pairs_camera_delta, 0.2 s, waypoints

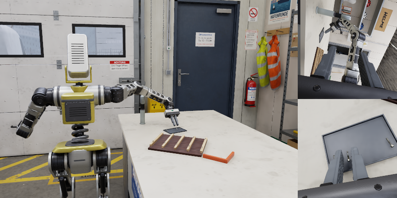R 203 189 1794, 26 81 -52, -93 6 -37, 15. L -566 13 1807, 98 -3 20, 0 -98 -17, 40. Base. Camera 1301, 0 -98 -17

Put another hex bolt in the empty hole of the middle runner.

R: position x=+2 y=+21 z=+4 rotation rx=-0.1 ry=-0.7 rz=-0.1 | L: position x=+0 y=+0 z=+0 rotation rx=+0.1 ry=-0.1 rz=+0.0 | base forward=+1 left=+0 turn_left=+0.0
